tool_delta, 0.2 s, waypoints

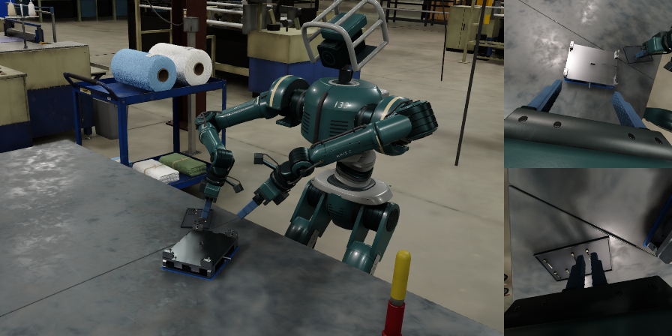R -133 779 1667, -26 97 2, -6 0 -100, 12. L 14 608 1350, -61 74 27, 40 0 92, 90. Base. Camera 816, 1 34 94, 100 -3 0

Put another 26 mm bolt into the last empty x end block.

R503500506
